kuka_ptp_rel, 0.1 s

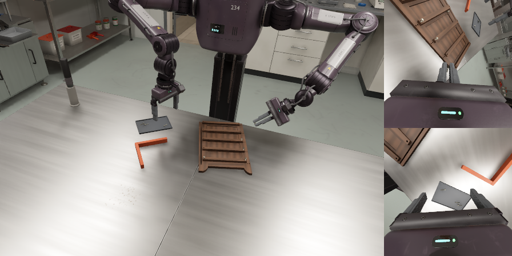R joints 102 34 -117 105 -67 5 -90, 454 -142 860, 0 -1 -100, 94 -35 0, 110. L joints 78 94 -119 121 -24 23 -94, 336 226 829, 20 -74 -64, -50 -64 59, 6. Torso joints 704. Base. Camera 1314 248 1490, -76 -24 -60, -33 94 4

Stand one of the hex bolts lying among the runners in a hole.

L: PTP_REL {A1 -1.61, A2 -0.23, A3 -0.74, A4 -2.71, A5 4.01, A6 5.91, A7 -9.05}
L: GRIP(0.2)
